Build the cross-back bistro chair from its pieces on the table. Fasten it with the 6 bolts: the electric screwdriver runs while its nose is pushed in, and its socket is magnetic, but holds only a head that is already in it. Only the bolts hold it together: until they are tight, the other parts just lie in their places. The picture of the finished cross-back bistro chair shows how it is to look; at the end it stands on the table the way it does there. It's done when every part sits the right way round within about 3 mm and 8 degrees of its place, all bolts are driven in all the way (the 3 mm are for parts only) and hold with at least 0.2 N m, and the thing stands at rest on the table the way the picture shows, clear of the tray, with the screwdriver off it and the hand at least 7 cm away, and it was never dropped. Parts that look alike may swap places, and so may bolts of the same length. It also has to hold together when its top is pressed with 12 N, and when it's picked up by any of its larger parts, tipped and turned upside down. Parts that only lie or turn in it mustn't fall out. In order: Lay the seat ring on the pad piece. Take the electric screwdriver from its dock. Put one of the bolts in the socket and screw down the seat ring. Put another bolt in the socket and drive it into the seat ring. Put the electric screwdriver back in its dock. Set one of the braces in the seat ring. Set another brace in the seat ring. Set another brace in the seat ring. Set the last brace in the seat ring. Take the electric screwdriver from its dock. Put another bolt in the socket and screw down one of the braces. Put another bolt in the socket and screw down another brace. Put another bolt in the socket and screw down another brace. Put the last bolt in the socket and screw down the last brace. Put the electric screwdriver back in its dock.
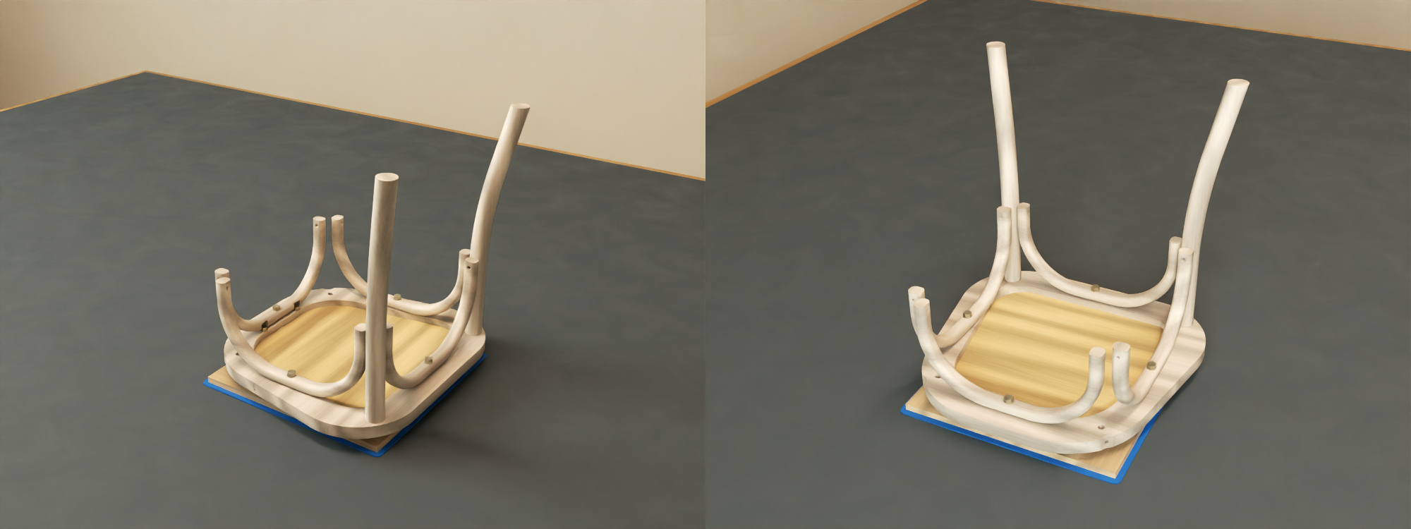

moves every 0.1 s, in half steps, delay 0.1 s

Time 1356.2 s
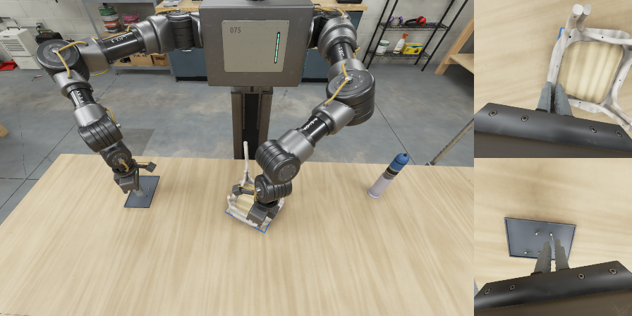C547 R407669364500600501530501405009e377565404 L513665335485599509550500587009e567571365

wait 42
L500504500500500502500
L502508500
L502510502502500502500
L502510502502500502500
L500510502
L500508502
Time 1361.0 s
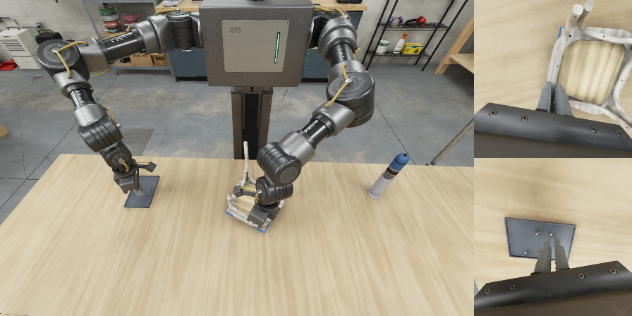C547 R407669364500600501530501405009e377565404 L514667335484598510550500587009e568573365

L500504500
L500504500
L500504500
L500504502
hold
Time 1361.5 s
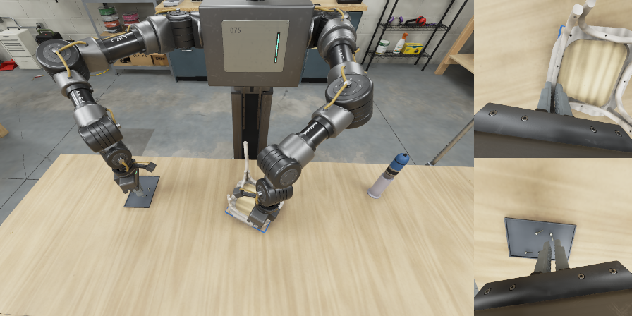C547 R407669364500600501530501405009e377565404 L514668335484598510550500587009e567573365

L500502500
hold
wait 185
L500502500500500500515
L500502500500500500504
hold
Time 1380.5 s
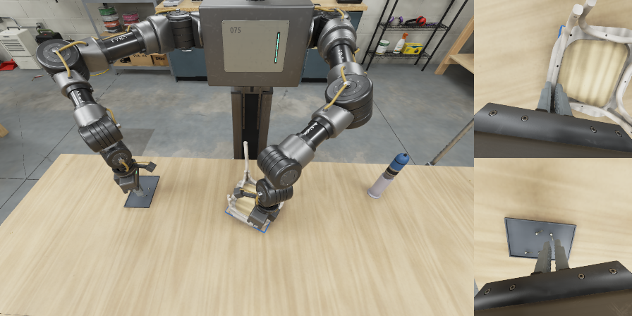C547 R407669364500600501530501405009e377565404 L514668335484598510550500587013e567573365

hold
hold
hold
hold
hold
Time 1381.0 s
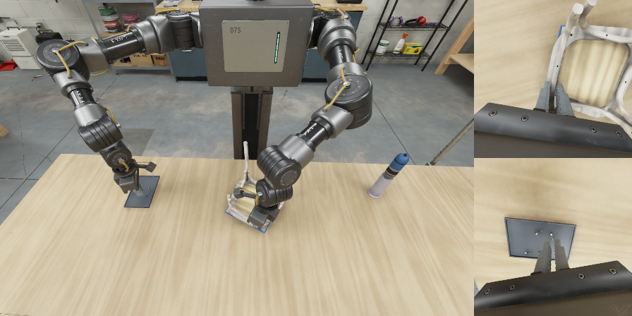C547 R407669364500600501530501405009e377565404 L514668335484598510550500587013e567574365

hold
hold
L500498502500500500509
hold
L502500500
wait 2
L500498500
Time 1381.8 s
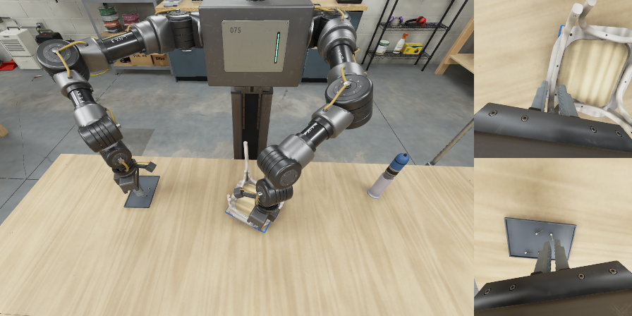C547 R407669364500600501530501405009e377565404 L514668335484598510550500587022e567574365

L500494500
L502484500
L504474498
L506464498
L506458498
